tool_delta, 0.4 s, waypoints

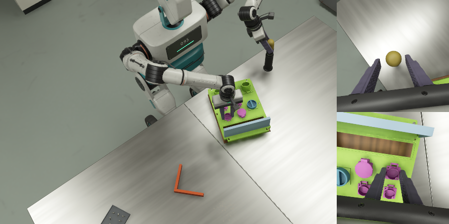R 60 1606 946, -1 100 0, -98 -1 -22, 34. L 280 1481 1246, 42 91 4, 9 0 -100, 62. Base. Camera 1663, -12 85 52, 99 14 0

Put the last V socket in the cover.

R500500505500500500489 L500500500 B500500500
